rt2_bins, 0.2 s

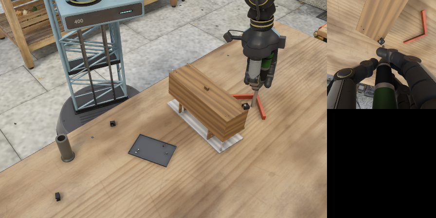R 823 359 1043, 12 10 -99, -64 77 -1, 24, tips 0 -19 176, 30 -3 174, 0 28 178, -30 1 177. Base. Camera 1377 -184 1638, -65 28 -71, 39 92 0

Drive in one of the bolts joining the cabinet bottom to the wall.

0 127 128 126 128 128 128 240 128 128 128 128 128 128 128 128 128 128 128 128 128 128 128
